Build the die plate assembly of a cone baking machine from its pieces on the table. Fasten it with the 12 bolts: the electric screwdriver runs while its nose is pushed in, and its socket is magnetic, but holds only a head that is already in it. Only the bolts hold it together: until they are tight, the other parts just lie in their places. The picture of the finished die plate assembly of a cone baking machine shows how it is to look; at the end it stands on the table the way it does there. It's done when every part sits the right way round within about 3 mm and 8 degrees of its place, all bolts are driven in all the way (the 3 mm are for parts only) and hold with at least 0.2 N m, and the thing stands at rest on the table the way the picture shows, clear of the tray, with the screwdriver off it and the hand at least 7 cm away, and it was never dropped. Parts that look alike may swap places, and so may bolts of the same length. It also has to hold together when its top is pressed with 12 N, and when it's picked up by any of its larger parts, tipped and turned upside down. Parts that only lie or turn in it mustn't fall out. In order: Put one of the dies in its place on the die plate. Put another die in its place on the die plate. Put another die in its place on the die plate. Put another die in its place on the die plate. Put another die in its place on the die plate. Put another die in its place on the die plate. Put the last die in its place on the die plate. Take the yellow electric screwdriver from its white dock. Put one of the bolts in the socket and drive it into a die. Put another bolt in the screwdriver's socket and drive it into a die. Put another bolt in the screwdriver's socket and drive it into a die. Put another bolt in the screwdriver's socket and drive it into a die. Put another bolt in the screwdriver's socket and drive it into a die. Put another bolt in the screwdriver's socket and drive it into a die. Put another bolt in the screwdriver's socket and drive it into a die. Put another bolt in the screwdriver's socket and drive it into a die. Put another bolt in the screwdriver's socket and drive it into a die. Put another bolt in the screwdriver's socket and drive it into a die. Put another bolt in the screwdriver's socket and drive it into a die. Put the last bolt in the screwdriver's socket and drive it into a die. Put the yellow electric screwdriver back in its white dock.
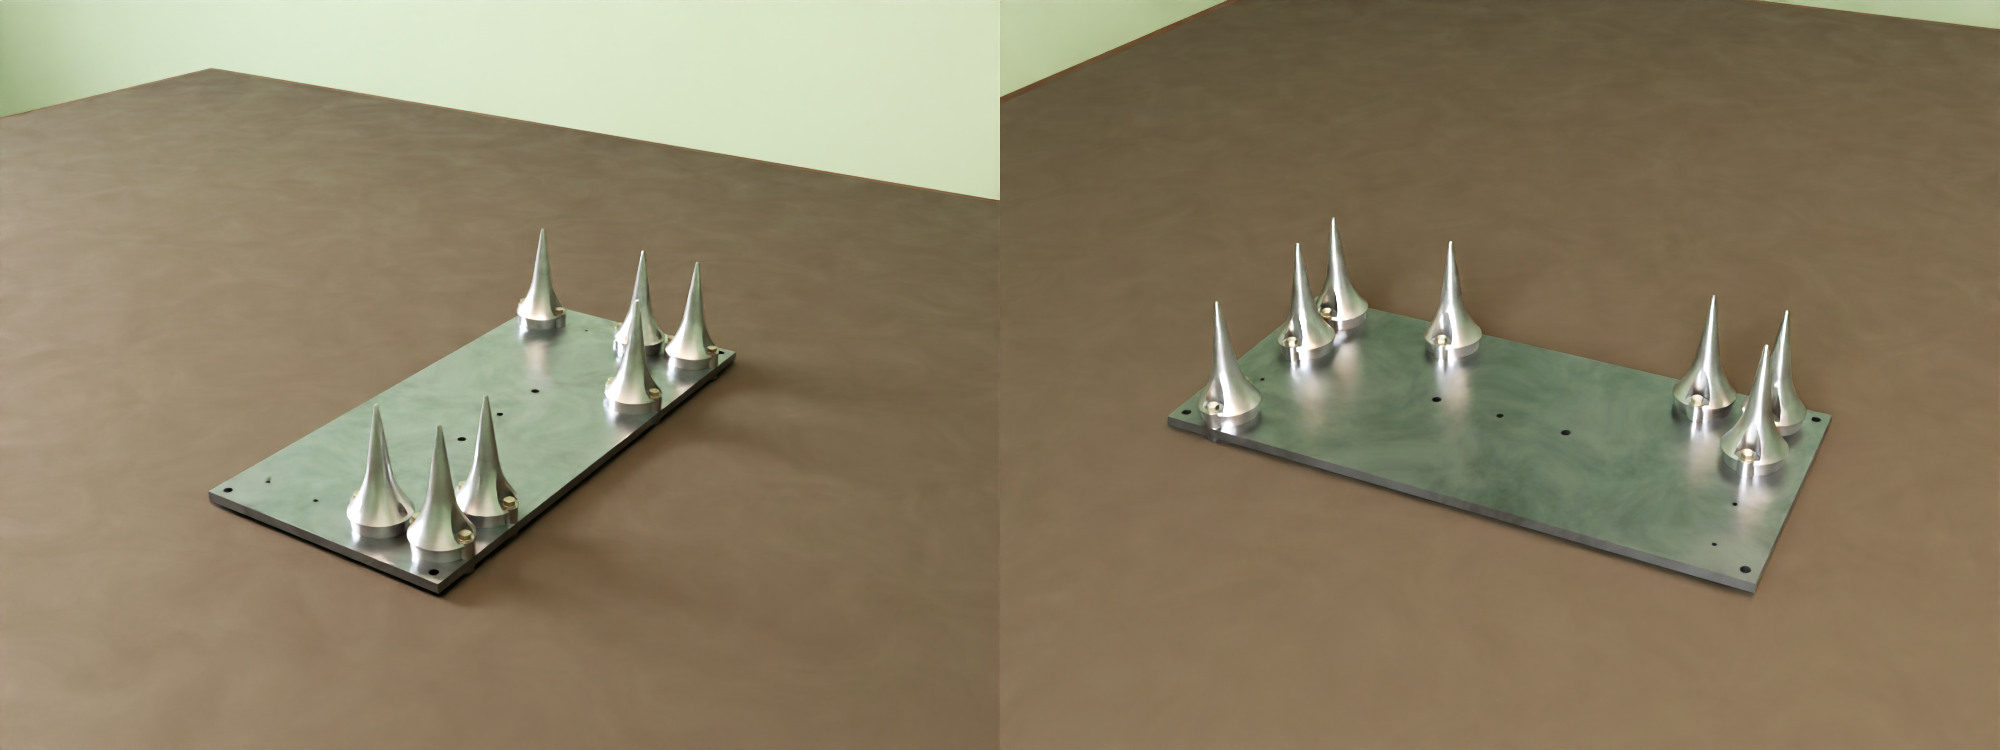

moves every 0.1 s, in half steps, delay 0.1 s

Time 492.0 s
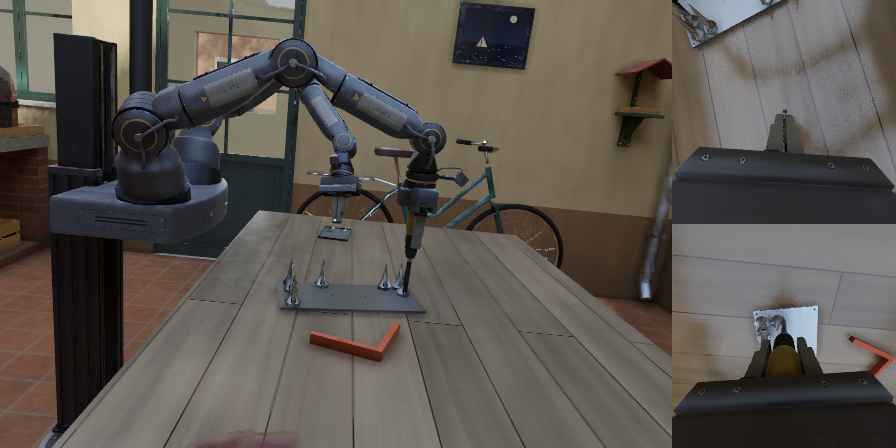C513 R552572516499600500514500401035e480482514 L510579586497585448403511523002e468476655

L478482401482464523500
L481486420487474518500
L486488449492484511500
L492494474
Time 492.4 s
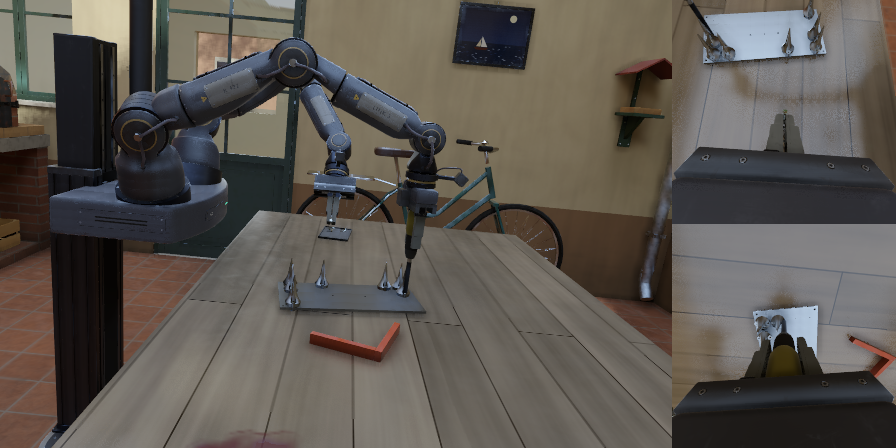C513 R552572516499600500514500401035e480482514 L506576569498580440400499503002e471476649

L495498491
hold
hold
hold
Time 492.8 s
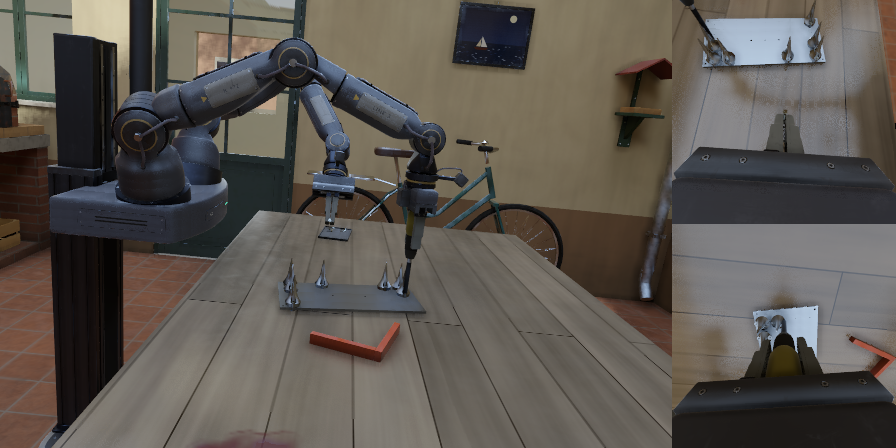C513 R552572516499600500514500401035e480482514 L506576568498579439400499502002e471476649

hold
hold
hold
hold
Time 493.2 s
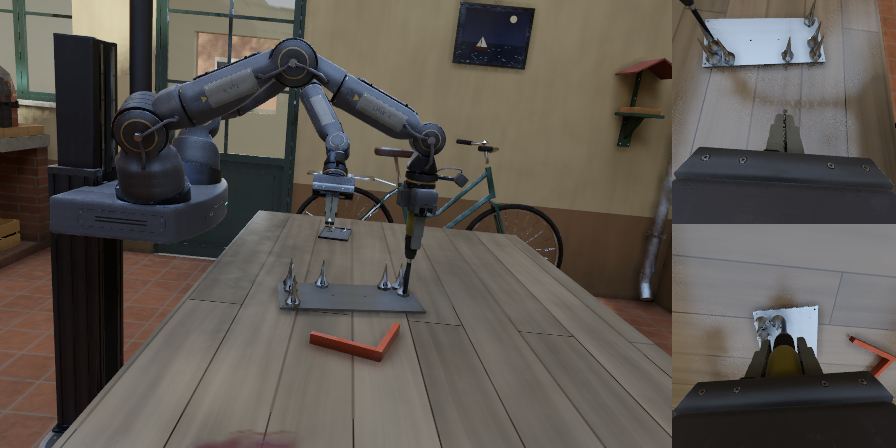C513 R552572516500600500514500401035e480482514 L506576568498579439400499502002e471476649

hold
hold
hold
hold
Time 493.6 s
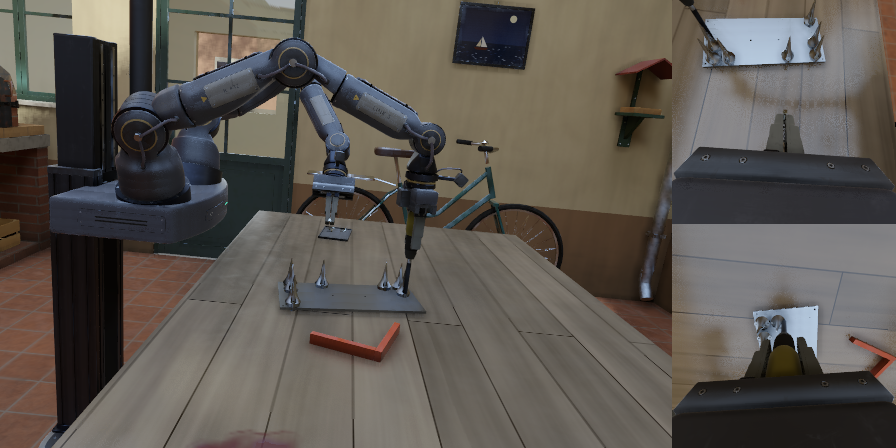C513 R552572516499600500514500401035e480482514 L506576568498579439400499502002e471476649

hold
hold
hold
hold
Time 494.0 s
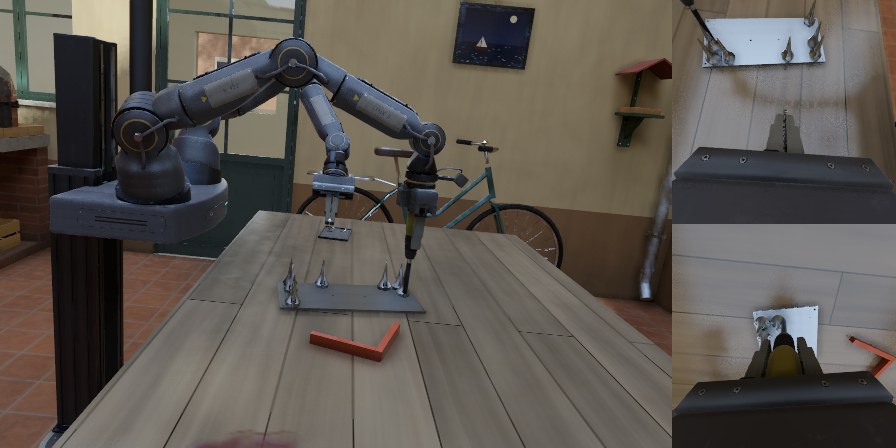C513 R552572516500600500514500401035e480482514 L506576568498579439400499502002e471476649

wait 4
R498488500
R498462500
R496432499500502498500
R492404499504500499500
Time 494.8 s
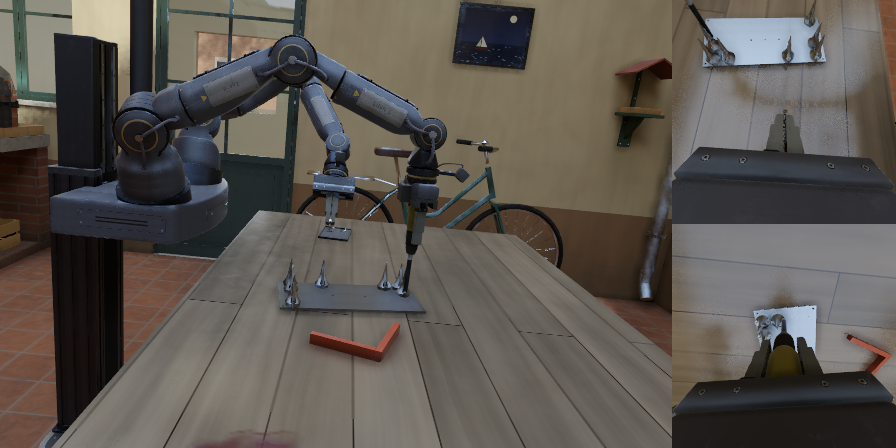C513 R552565516500600500514500401035e478478514 L506576568498579439400499502002e471476649

R482396497512500500500
R472400497522500500500
R452424506531500499500
R434454521535500500500
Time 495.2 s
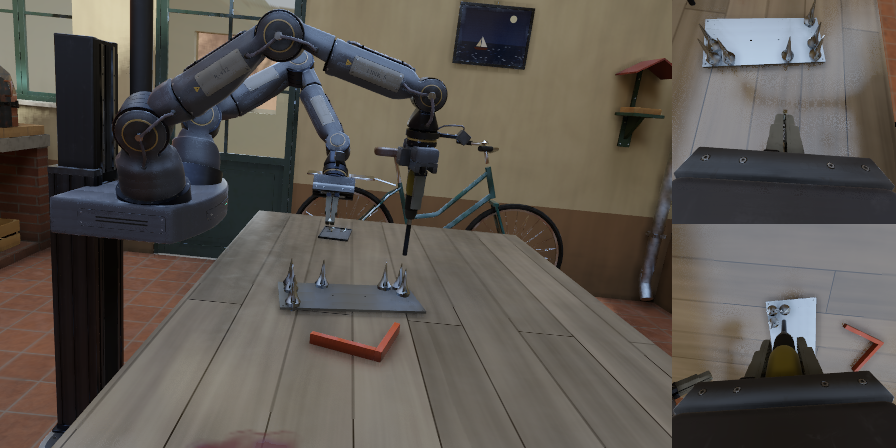C513 R546546516501599514514514402035e470467507 L506576568498579439400499502002e471476649

R420476527538500500500
R414484528542500501500e444456446
R416490529542500501500
R420492533543500499500
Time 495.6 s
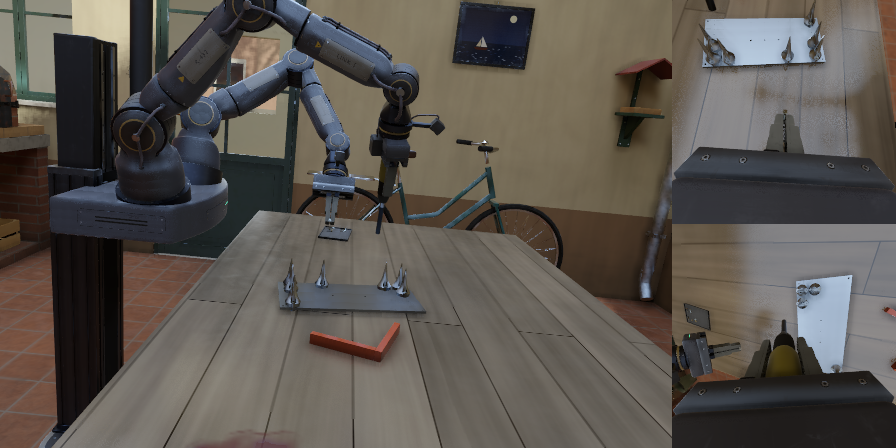C513 R530543522501591541514541410035e458457496 L506576568498579439400499502002e471476649

R417496537543500499500
R414498543538500500500
R417502547532500501500
R423506550524500500500
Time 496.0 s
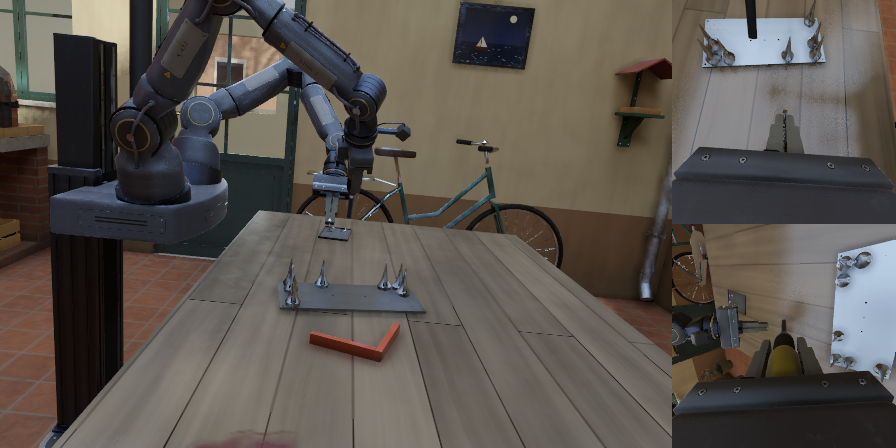C513 R513543531501576564514564424035e448453487 L506576568498579439400499502002e471476649

R446514546516500499500
R473520540
R492518527504498501500
hold
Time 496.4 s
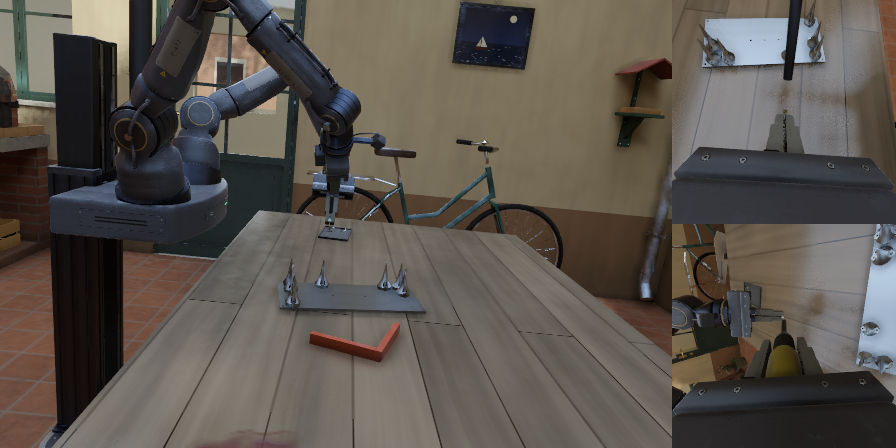C513 R506546539501571570515569429035e447453486 L506576568498579439400499502002e471476649

hold
hold
hold
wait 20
R499504508
